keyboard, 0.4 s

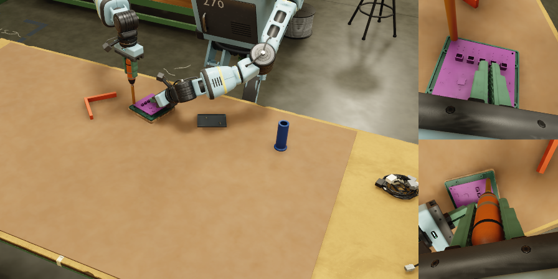R -282 982 1581, 0 100 0, -76 0 66, 31. L -204 1113 1590, -63 55 54, 65 0 76, 4. Base. Camera 1161, 1 64 77, 100 -2 0

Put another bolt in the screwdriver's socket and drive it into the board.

R> f3 x31 L> d1 f6 s1 z10
